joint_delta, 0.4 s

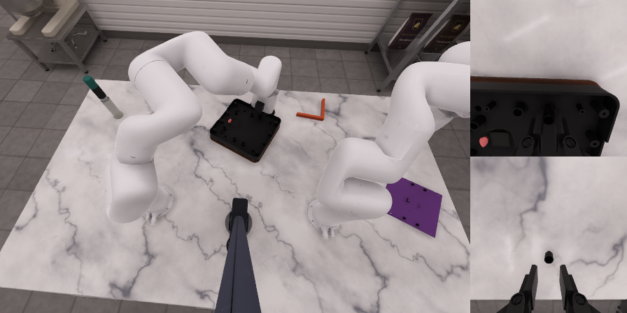R joints -10 35 -42 105 29 52 -156, 442 -733 75, 0 1 -100, 100 0 0, 32. L joints 65 35 -25 100 19 49 7, 481 -70 66, 0 0 -100, -42 -91 0, 15. Camera -98 5 787, 44 4 -90, 8 -100 0

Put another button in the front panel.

R492512511504510480494500 L500500500500500500500485
